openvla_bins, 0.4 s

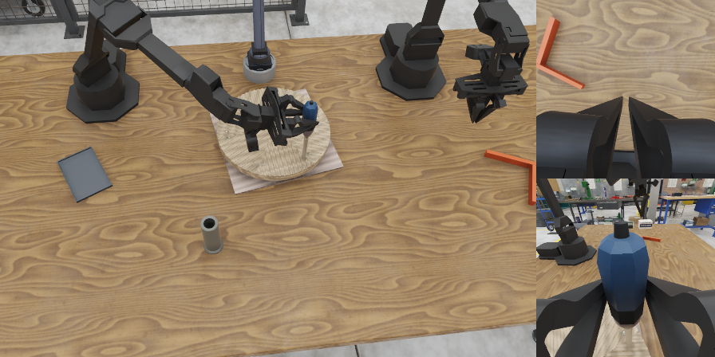R 101 -139 1032, 91 4 41, 21 81 -55, 31. L 488 -145 1046, -1 62 78, -99 8 -7, 6. Camera 1744, 2 -55 -84

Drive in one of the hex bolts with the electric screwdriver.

127 128 128 128 128 128 82 128 128 128 128 128 128 24
